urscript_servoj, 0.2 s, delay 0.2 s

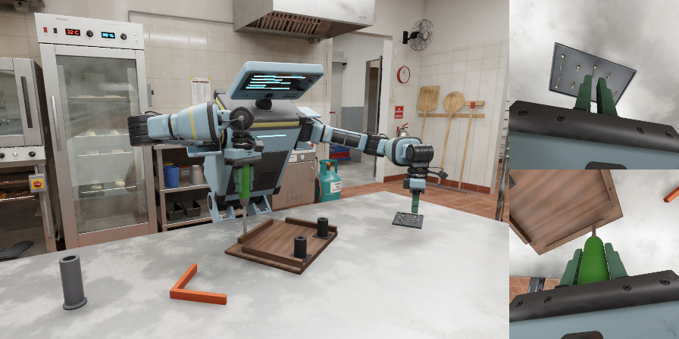R joints 131 55 -89 113 98 -96 41, 471 -259 187, 1 0 -100, 31 -95 0, 34. L joints 101 49 -69 77 76 -92 -117, 592 381 48, 0 0 -100, 62 -79 0, 10. Torso joints 351. Base. Camera 1323 -665 421, -87 45 -19, 46 89 -1
servoj([2.2835, 0.9528, -1.5566, 1.9800, 1.7147, -1.6676, 0.7162]) # right
rq_move(177) # right
servoj([1.7589, 0.8586, -1.1976, 1.3465, 1.3251, -1.6133, -2.0352]) # left
rq_move(232) # left
set_torso([0.351])
set_base([0.000, 0.000, 0.0000])

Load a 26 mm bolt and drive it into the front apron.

servoj([2.2761, 0.9548, -1.5597, 1.9816, 1.7086, -1.6596, 0.7151]) # right
rq_move(200) # right
servoj([1.7594, 0.8574, -1.1978, 1.3448, 1.3249, -1.6137, -2.0357]) # left
set_base([0.000, 0.000, 0.0005])
